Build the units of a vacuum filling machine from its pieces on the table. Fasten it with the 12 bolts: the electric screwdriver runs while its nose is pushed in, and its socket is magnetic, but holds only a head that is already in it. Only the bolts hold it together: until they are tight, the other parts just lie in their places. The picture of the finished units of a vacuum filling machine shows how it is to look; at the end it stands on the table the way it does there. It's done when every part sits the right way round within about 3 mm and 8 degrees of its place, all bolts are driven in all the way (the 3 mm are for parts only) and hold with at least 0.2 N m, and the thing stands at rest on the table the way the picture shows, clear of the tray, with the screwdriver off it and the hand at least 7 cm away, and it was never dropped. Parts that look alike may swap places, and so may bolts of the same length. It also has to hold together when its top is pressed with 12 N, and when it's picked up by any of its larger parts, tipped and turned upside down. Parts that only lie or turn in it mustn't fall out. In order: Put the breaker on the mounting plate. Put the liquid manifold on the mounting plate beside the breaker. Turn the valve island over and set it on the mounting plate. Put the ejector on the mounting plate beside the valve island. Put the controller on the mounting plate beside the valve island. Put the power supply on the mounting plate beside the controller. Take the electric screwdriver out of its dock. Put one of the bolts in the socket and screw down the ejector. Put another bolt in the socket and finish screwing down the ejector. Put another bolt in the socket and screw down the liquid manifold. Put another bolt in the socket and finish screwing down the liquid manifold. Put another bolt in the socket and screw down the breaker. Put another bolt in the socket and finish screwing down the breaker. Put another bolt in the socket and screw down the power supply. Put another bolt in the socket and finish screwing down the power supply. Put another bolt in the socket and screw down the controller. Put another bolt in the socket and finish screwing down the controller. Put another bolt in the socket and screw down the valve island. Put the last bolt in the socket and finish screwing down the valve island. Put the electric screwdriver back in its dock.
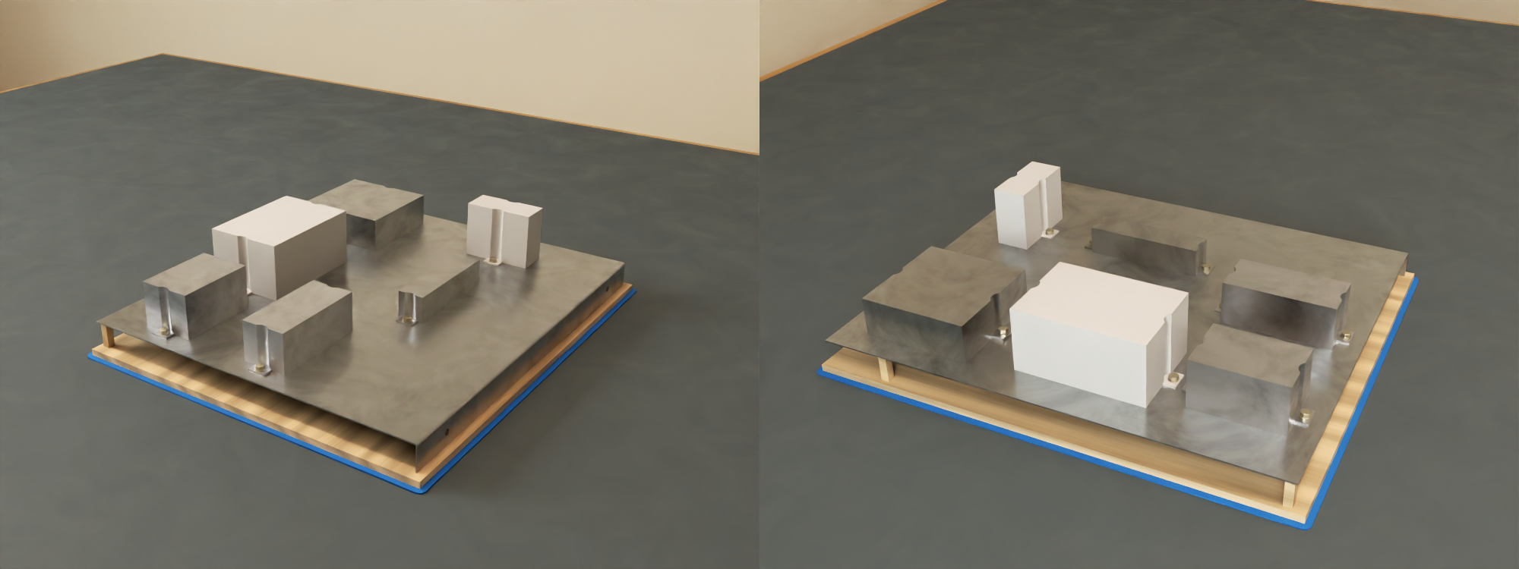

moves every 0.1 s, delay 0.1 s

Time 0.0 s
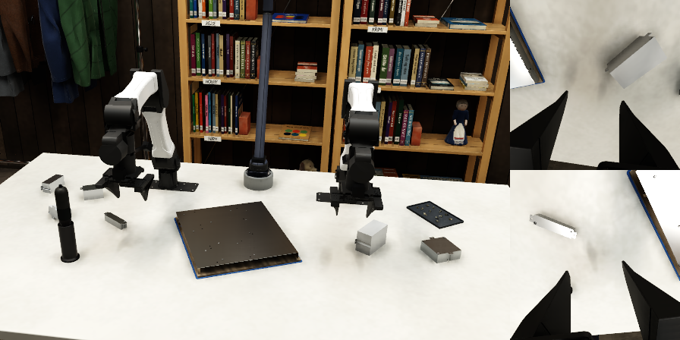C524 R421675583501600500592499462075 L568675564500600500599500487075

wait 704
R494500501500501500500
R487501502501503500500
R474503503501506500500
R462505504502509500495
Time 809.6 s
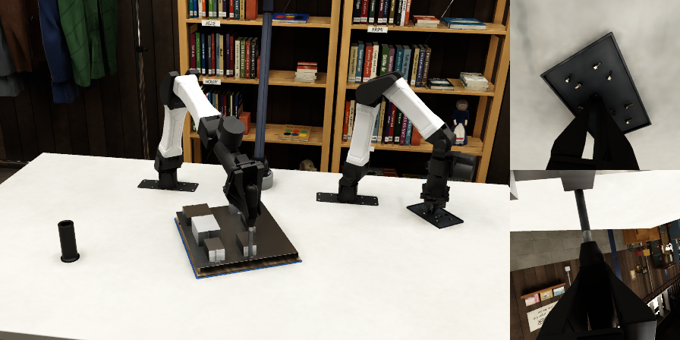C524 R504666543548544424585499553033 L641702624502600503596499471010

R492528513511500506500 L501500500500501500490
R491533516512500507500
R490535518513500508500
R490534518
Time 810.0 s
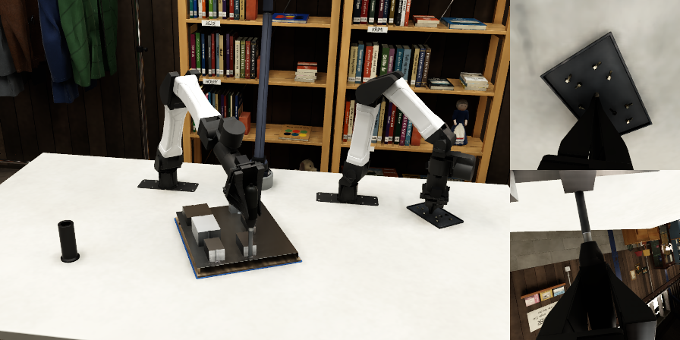C524 R504667543548545425585499553033 L641702624501600503596500470001

R489534518
L500498499
R489534518 L500496499
L500493500
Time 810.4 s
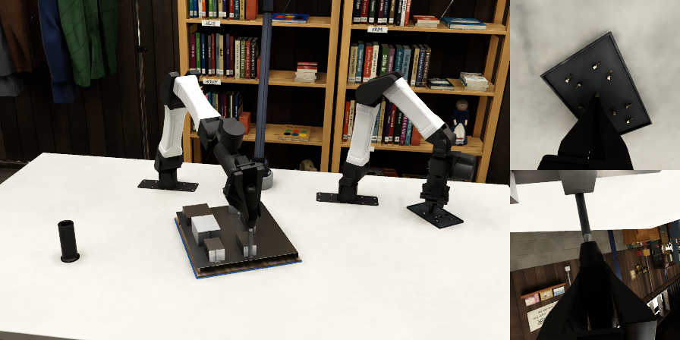C524 R504668543548545425585499553033 L641701624501600503595500470001

L501492500
L500493500
L500495500
L500497500
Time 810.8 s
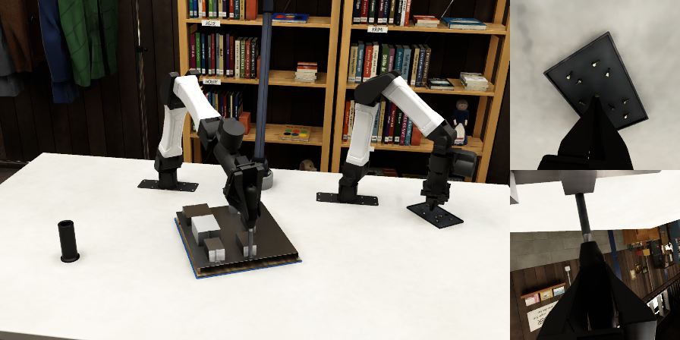C524 R504668543548545425585499553033 L641699624501600503596500470001

hold
hold
hold
R489534518
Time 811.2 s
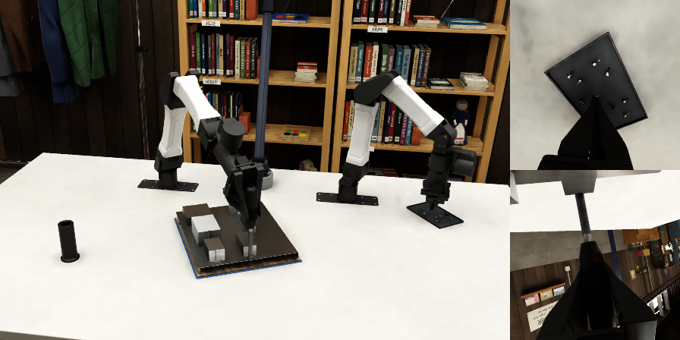C524 R504668543548545425585499553033 L641699624501600503595500470001

hold
R490534518
hold
hold
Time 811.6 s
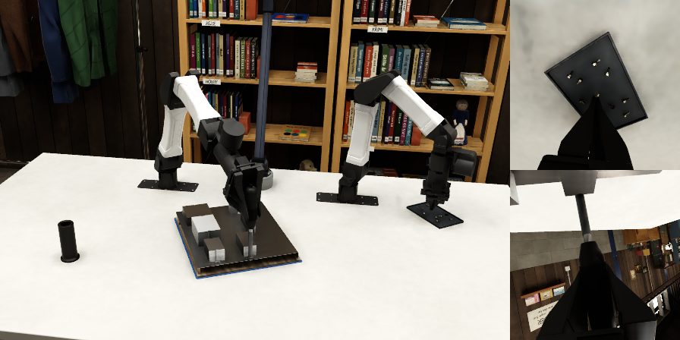C524 R504668543548545425585499553033 L641699624501600503595500470001

hold
hold
hold
hold
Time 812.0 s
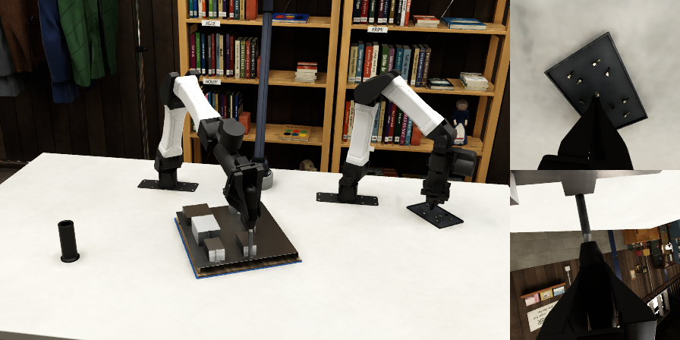C524 R504668543548545425585499553033 L641699624501600503595500470001

hold
R489534517
hold
hold
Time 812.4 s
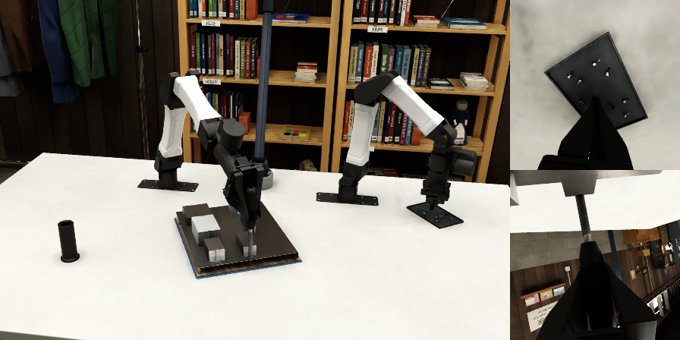C524 R504668543548545425585499553033 L641699624501600503595500470001

hold
hold
hold
hold
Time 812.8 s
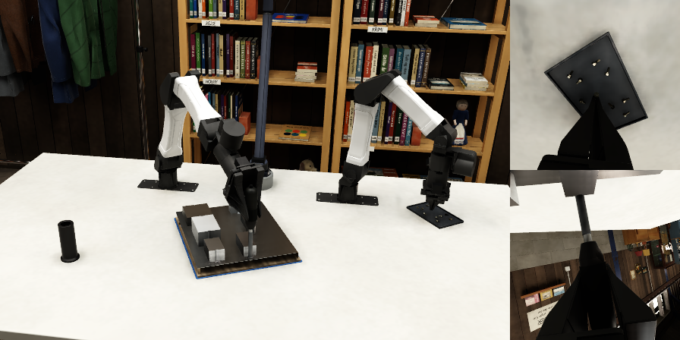C524 R504668543548545425584499554033 L641699624501600503595500470001

R489533518514501507500
hold
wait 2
R490534518
hold
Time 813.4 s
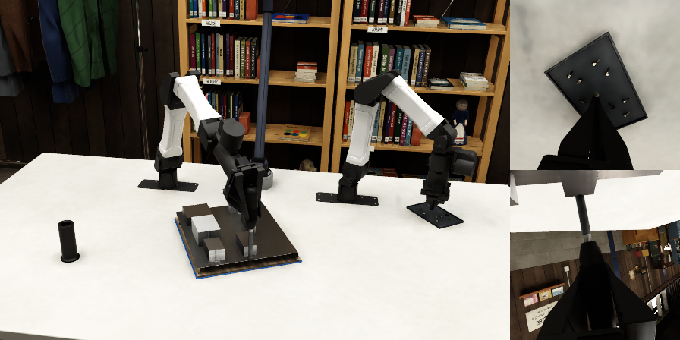C524 R504668543548545425584499554033 L641699624501600503595500470001

hold
R489533518
hold
hold
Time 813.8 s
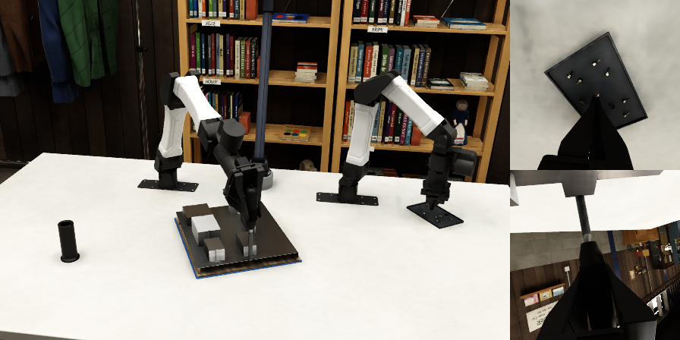C524 R504668543548545425584499554033 L641699624501600503595499470001

hold
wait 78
R491528516512501506500 L500498500
R495516511508501504500 L500493500
R498504504504501501500 L498487497500499500500
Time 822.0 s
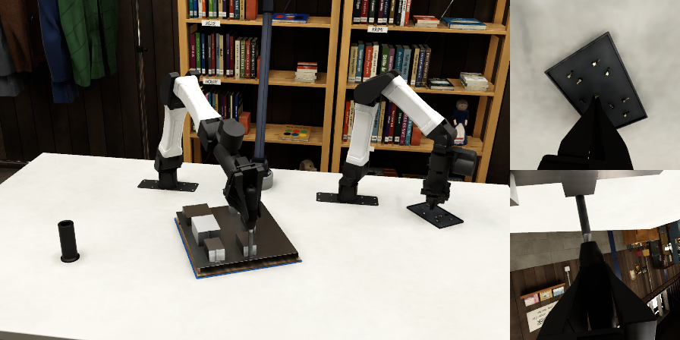C524 R504668544548544425585499553033 L641698624501600503595499470001

R502492498499500499500 L493482488498497501500
R504486494496500497500 L486482477496494503500
R503484494 L478489465495490505500
R504483495496500497500 L471496458495488506500
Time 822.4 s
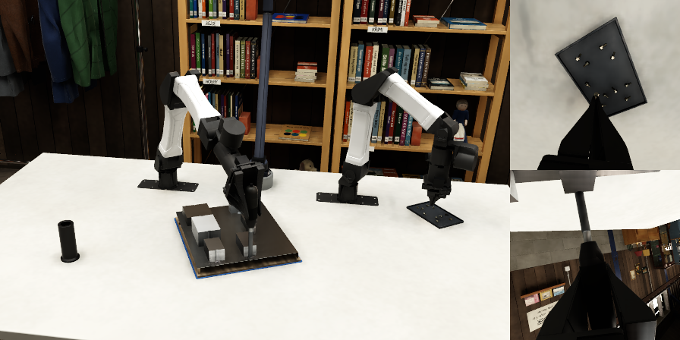C524 R505665543549544424585499553033 L636692616498600499597501477001

R503481495 L466500455495487508500
R503481495 L462500456495488509500
R503481494 L461499459497488509500
R502479493 L459497462498488509500
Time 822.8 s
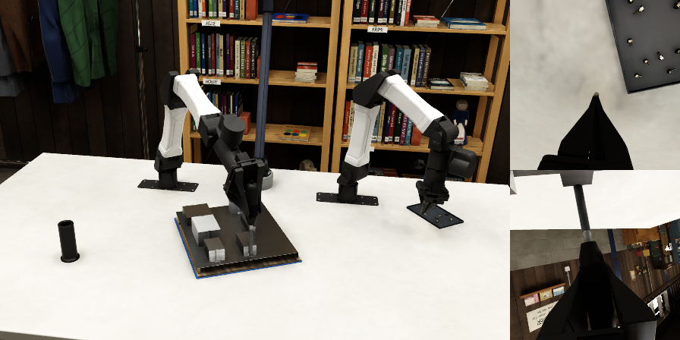C524 R504663543548544424585499553033 L623692599489599491599511492001

R504471493 L458496465499488510500
R504461494494499496500 L455496466500489511500
R504449500489496492500 L453497469501489511500
R503446508486493489500 L451497471503489511500
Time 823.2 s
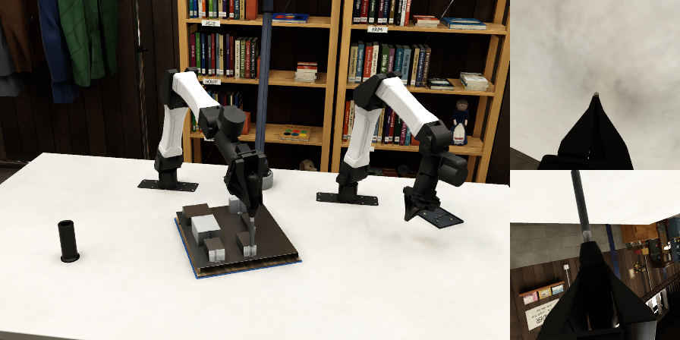C524 R505654543551541424584498555033 L607691586477597488597524506001

R503446516484490487500 L450496474504489511500
R503451522483488487500 L449495476505490511500
R501455526483487488500 L448494480506490511500
R499459530483486488500 L447494483507491511500
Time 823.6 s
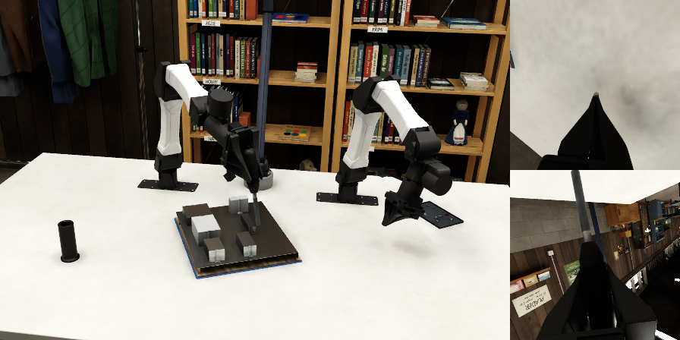C524 R505641551565522428575496566033 L589689577465593489591536521001

R497464533483486489500 L447492486508491511500
R496469537483486490500 L445491487509491510500
R495473541483486491500 L444490489510491510500
R495478545483485492500 L443489491511491510500
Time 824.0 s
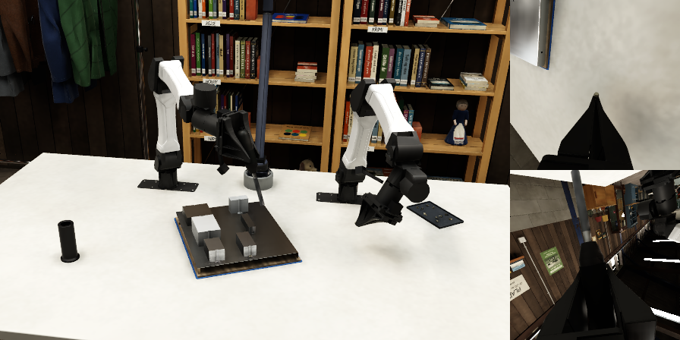C524 R503634565579504439561499579033 L568686571454589494582545535001

R493484548483485494500 L443488494512492509500
R494491545485487495500 L443488496513492509500
R497498534488490496500 L444488500514493508500
R501501520491493497500 L446488504515493508500
